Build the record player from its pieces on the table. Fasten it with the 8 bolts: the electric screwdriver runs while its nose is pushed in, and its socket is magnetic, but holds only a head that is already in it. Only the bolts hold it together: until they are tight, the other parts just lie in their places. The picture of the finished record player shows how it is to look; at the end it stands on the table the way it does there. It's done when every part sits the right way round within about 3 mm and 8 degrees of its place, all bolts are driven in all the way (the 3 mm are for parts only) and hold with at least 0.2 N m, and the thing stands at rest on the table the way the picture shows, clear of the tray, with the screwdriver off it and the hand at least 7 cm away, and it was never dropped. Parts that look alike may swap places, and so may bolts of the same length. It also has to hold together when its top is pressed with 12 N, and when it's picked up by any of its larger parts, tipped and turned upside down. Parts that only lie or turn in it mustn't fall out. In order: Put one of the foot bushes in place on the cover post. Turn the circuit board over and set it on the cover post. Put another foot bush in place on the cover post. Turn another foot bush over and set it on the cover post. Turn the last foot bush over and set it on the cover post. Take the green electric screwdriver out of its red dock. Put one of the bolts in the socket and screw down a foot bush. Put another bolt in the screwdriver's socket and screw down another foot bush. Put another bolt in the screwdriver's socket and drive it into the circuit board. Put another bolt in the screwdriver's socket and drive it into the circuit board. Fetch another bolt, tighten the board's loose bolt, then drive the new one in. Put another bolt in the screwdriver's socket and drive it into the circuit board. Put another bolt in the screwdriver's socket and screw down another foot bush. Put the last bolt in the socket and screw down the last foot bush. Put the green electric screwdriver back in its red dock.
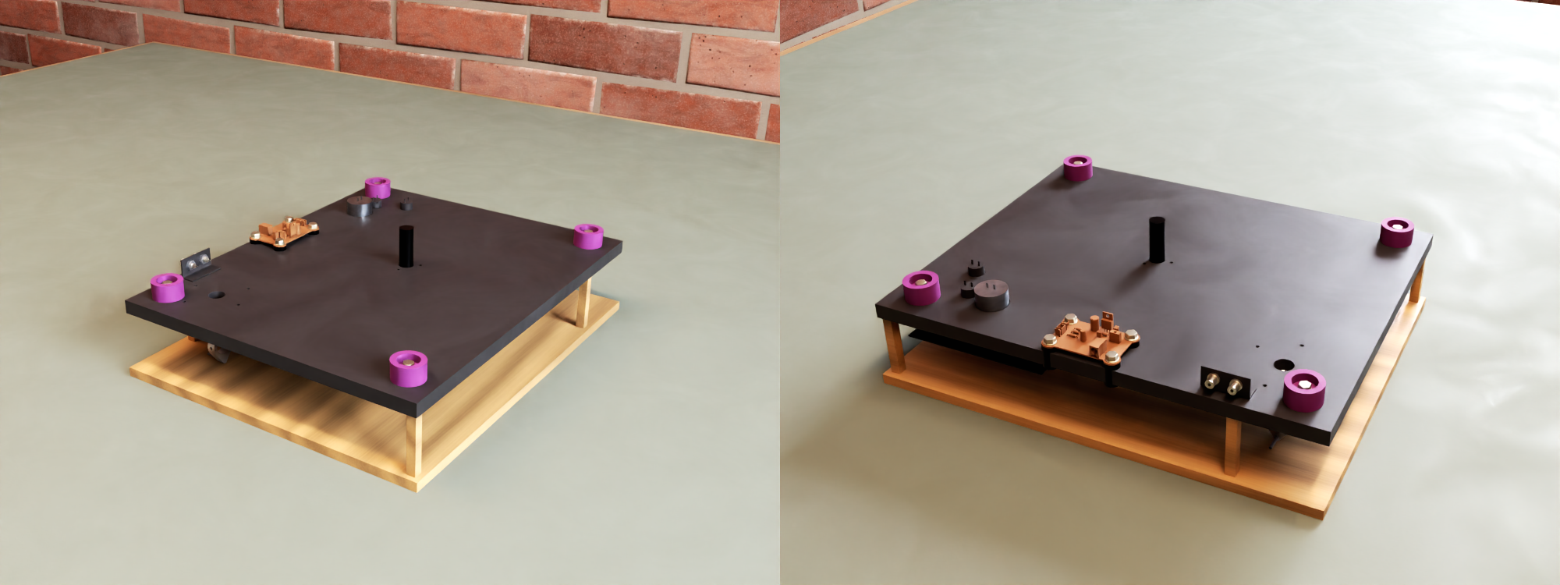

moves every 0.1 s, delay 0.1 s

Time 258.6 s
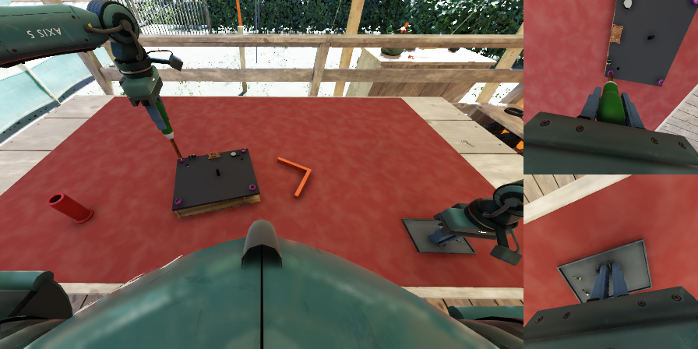C550 R621623292500600500401500513008e634538225 L431573357500600500518500402034e394515292 E500550

hold
hold
hold
hold
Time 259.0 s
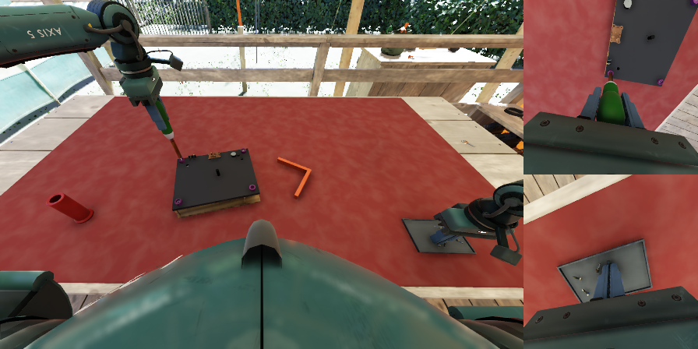C550 R621623292500600500401500513002e634538225 L431573357500600500518500402034e394515292 E500550

hold
hold
hold
hold
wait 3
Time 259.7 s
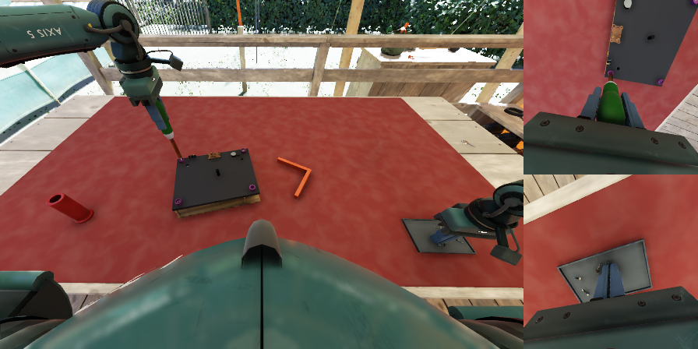C550 R621623292500600500401500513002e634538225 L431573357500600500518500402034e394515292 E500550

hold
hold
hold
hold
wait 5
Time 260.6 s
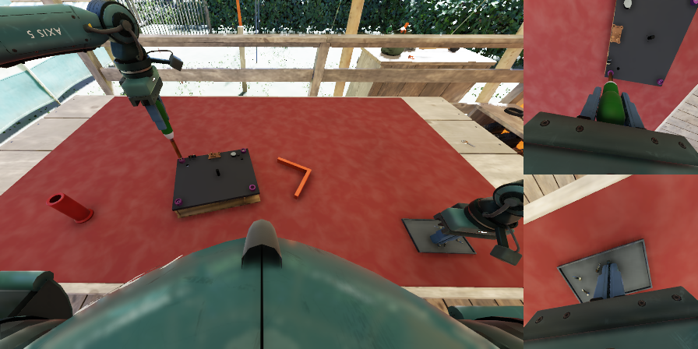C550 R621623292500600500401500513002e634538225 L431573357500600500518500402034e394515292 E500550

hold
hold
hold
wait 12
L500499499501500499500
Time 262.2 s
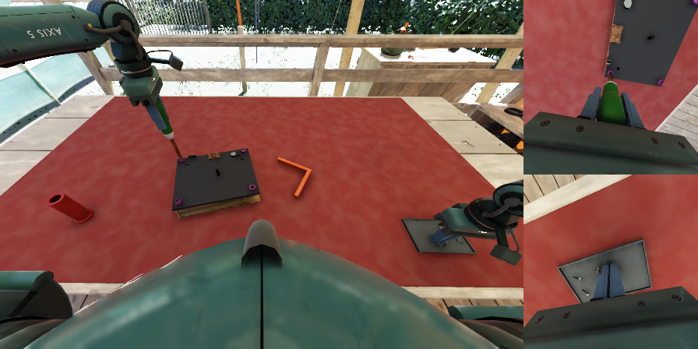C550 R621623292500600500401500513002e634538225 L431573357500600500518500402034e394515292 E500550

L499501499
L499503500
L500504500
L500504500
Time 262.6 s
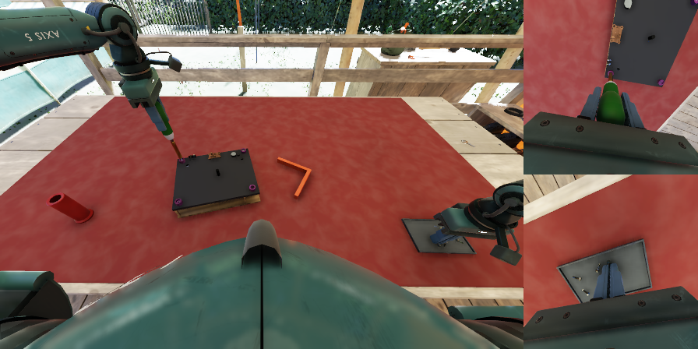C550 R621623292500600500401500513002e634538225 L431574357501600501518500402034e393516291 E500550

L500504499
L500504499
L500502500
R500500500 L500499500
